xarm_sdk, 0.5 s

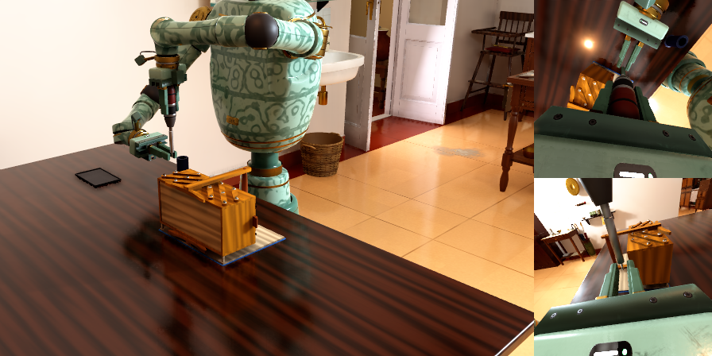R 445 57 174, -9 99 -12, 100 9 0, 16. L 443 66 315, 0 0 -100, -97 -26 0, 35. Base. Camera 1432 1478 757, -65 -67 -36, -72 70 1
right.set_servo_cartesian([444.7, 57.2, 173.7, 179.9, -83.2, 95.5])
right.set_gripper_position(121)
left.set_servo_cartesian([443.1, 66.2, 315.2, 180.0, 0.2, -75.1])
left.set_gripper_position(273)
base.move(0.0, 0.0, 0.0)

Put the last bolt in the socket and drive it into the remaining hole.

right.set_servo_cartesian([446.6, 27.1, 167.1, 179.8, -83.3, 95.6])
left.set_servo_cartesian([444.9, 81.1, 333.8, 179.9, 0.0, -75.1])
left.set_gripper_position(197)
